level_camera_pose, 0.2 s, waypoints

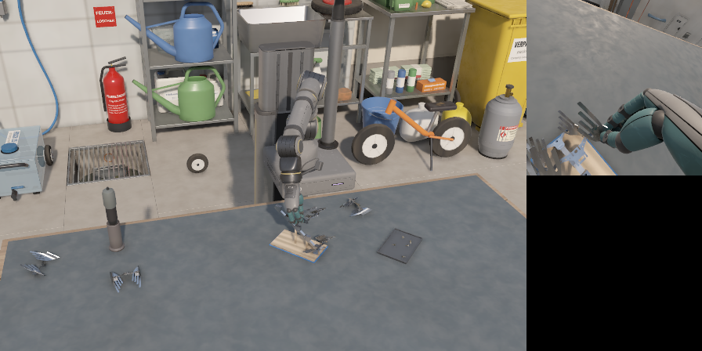R 122 942 1317, 31 94 16, -32 26 -91, 0, tips 14 33 104, 17 44 105, 4 45 105. Base. Camera 1843, 1 52 86, 100 -1 0
R530736579531594516468526409000t500500500i500500500m500500500 B500500500

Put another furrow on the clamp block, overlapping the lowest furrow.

R530746579531594516468526409000t501510497i500493497m500498499
